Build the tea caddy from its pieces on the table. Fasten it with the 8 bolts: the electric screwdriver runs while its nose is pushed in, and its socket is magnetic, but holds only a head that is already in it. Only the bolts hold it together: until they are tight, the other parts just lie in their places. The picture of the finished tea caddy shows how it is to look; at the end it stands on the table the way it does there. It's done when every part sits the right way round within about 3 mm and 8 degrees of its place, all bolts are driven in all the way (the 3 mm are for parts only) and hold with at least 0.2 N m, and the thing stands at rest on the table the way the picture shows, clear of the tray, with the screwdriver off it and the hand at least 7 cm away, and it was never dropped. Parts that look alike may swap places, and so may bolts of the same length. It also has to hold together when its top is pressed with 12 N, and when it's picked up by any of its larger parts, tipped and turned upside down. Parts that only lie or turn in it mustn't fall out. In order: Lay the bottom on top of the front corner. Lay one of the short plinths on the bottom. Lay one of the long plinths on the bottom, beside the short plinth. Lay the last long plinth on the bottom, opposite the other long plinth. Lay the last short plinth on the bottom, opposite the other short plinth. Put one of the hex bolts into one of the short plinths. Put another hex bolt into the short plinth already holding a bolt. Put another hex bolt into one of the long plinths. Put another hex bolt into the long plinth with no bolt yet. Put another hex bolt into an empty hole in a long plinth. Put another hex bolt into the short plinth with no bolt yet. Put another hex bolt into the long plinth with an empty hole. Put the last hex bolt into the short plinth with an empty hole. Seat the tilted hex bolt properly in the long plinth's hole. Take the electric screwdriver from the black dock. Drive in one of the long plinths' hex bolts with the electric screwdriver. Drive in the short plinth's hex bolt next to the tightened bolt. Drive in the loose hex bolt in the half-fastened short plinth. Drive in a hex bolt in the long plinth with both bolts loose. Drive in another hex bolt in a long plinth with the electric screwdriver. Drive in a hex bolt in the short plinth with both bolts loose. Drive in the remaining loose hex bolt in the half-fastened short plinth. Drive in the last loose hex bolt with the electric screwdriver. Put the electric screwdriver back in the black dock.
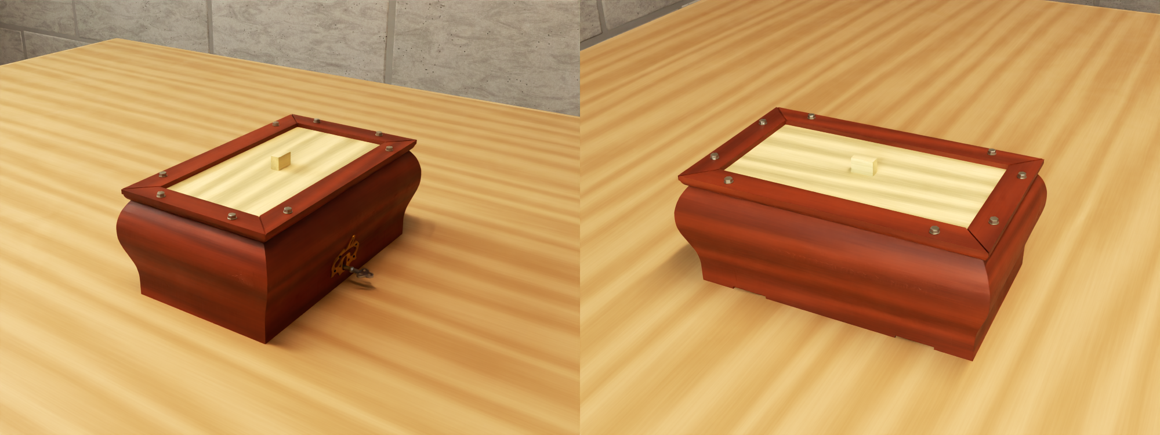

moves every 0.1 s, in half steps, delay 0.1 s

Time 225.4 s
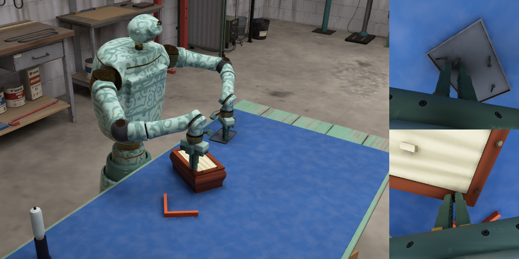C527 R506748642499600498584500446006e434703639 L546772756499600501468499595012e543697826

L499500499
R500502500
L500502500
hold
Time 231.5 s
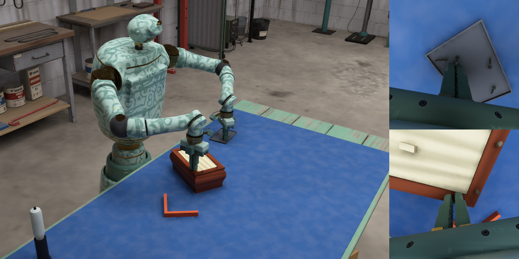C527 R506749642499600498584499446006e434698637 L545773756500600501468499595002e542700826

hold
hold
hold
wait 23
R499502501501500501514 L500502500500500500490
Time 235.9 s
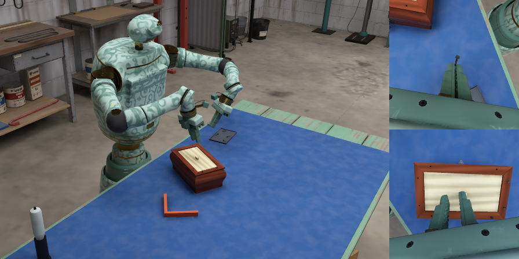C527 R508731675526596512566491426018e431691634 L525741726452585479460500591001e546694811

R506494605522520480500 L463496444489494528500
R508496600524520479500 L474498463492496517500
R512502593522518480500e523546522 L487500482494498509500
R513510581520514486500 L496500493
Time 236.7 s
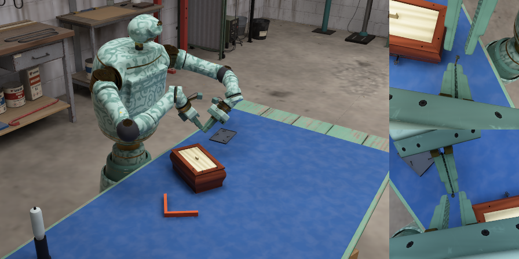C527 R512733710551582527546500411018e439705642 L516740713435570469456499590001e544701803

hold
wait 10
R499500501
R500502503
R501506504
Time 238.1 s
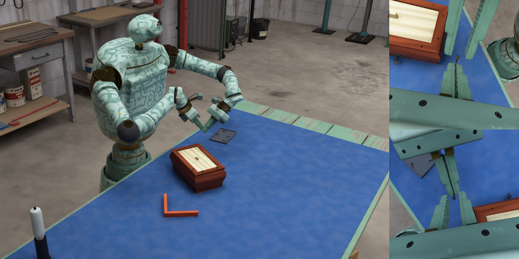C527 R513733711552581527545501411018e439706642 L516740713435570469456499590001e544701803

R504508504
R504508504
hold
R500502503
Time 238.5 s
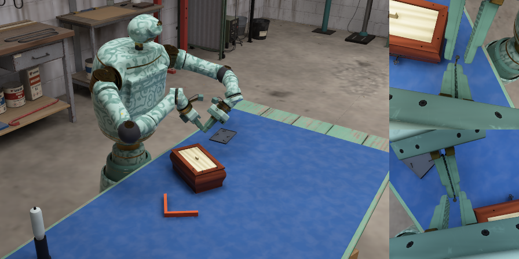C527 R514735712552581527545501411018e440707643 L516740713435570469456499590001e544701803

R501500501500500500482
R500500500
hold
hold
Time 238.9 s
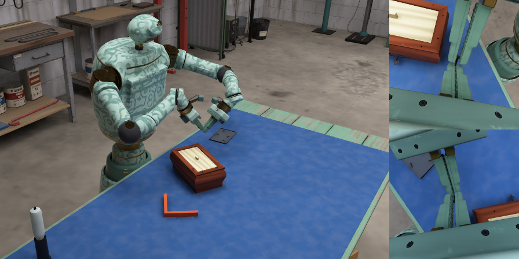C527 R514735712552581527545501411006e440707643 L516740713435570469456499590001e544701803

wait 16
L500498500500500500515
L500498500500500500509
hold
hold
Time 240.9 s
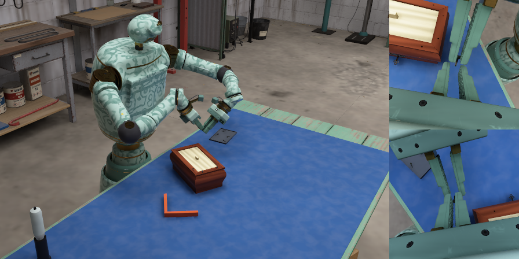C527 R514735712552581527545501411006e440707643 L516740713435570469456499590017e544701803

R497498500 L501498501
R494496497 L509492506
R494496492497498500500 L516486510
R496496482496496501500 L518484513499502499500
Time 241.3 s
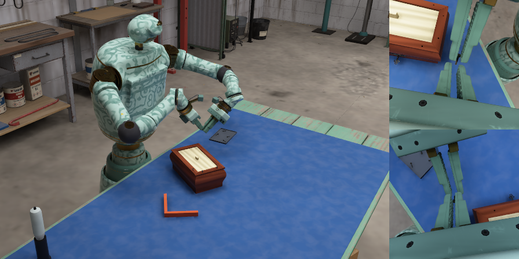C527 R513735712552581527545501411006e440707643 L517739714435570469456499590011e544701803

R504498467493494507500 L518486515494508494500
R515500450486490511500 L516494521489516486500
R528502432480484517500 L514500531484526479500
R535504419476480521500 L513502538480534475500
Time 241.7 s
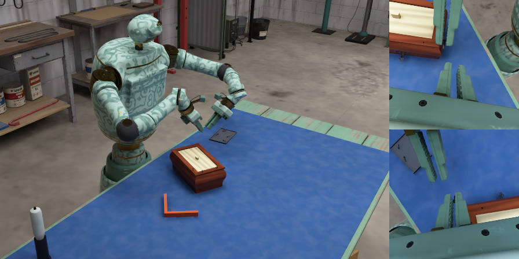C527 R515735704547585525550498413006e439703641 L521737717437571469462506592011e545699806

R536504409475478523500 L516500544477538472500
R535504408476478521500 L517502545476542470500
R533502406478476523500 L519502547477544469500
R532500408479476524500 L519502547480546472500
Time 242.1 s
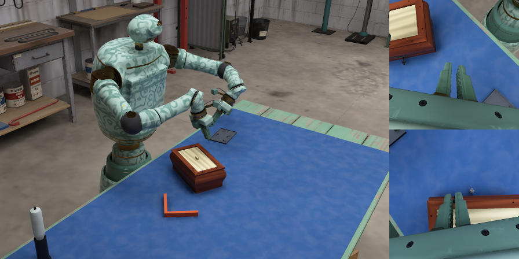C527 R523736686528595516564493424006e444695642 L524737726445579473492527596011e545699813

R532502411479476524500 L517502545481546473500
R535506413480476523500 L516502547483546472500
R531514426483480520500 L517502545483546472500e493506530
R522526443487486516500 L517502545484548473500
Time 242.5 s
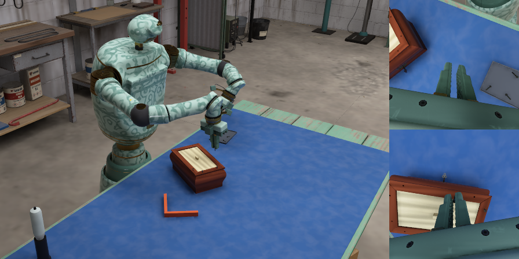C527 R530737666508600506579497438006e454689648 L529738736454586478532539587011e544699820

R514530463490490510500 L517500545486550475500
R507530482 L517500545487550476500
R501520496496498501500 L517502545490550476500
R499510499 L519506544490550476500
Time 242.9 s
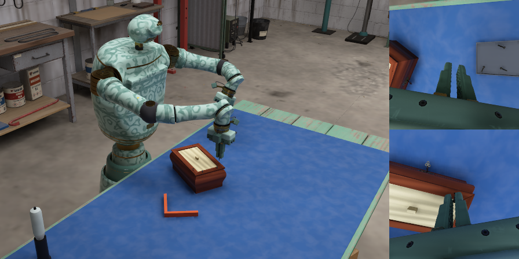C527 R534743657499600500584501445006e461690655 L533738746465592483568538563011e542699827

R500504500 L519516544491552477500
R499502501 L519526544493552479500
L519536544496552479500
L519542544496552479500
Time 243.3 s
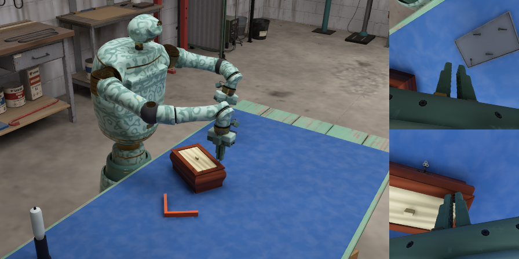C527 R534745657498600499584501445006e461691656 L537742756475596488592527528011e540700833

L519546544497554480500
L517548545497554480500
L517550548500554480500e475524531
L520550548501554482500
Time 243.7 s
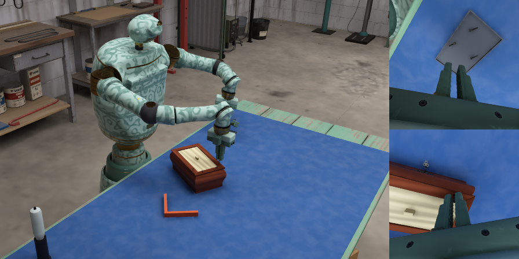C527 R534745657499600499584501445006e461691655 L541752765486599493598513488011e536704840

L520546545503554483500
L517544542504550484500
L513538535504542487500
L509532525504532490500
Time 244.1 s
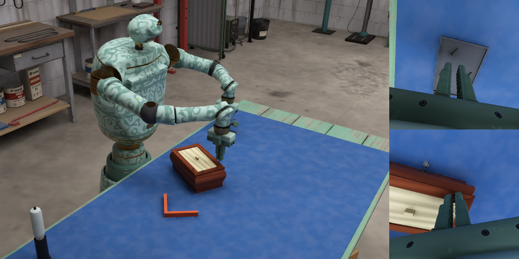C527 R534745657499600499584501445006e461691656 L546763775496600498587502451011e531708846

L506524514503520494500
L501516507500508497500
L500508503
hold
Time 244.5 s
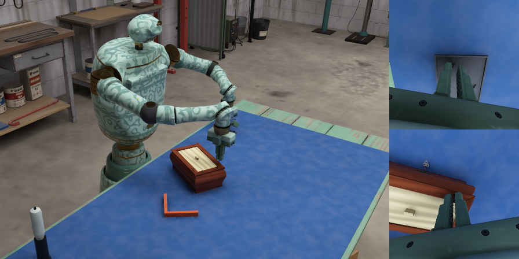C527 R534745657498600499584501445006e461691656 L547769779501600500578499437011e528710849

L499498499500500500500
hold
hold
L499500501
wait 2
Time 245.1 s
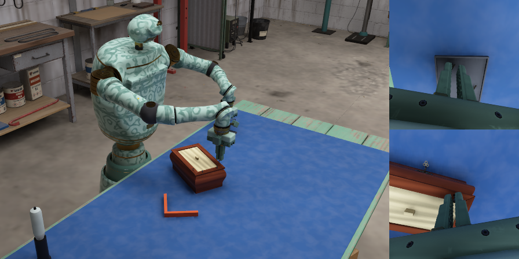C527 R534745657499600499584501445006e461691656 L547769779501600500577499437011e528710849

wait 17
R499500501500500500506 L499502501
R499502501 L499508501
R497504500 L499512501
R497506500 L500512500
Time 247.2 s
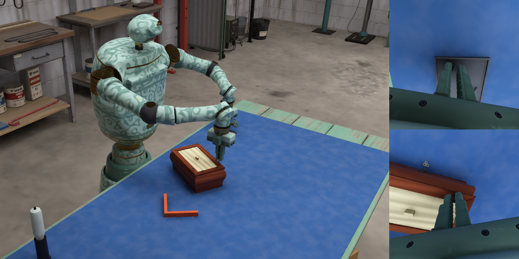C527 R533745657498600499584501445006e461691656 L547770779501600500578499437011e528710849

R499506501 L500510500
R500504500 L499508501
R500504500
R499504501 L499502501
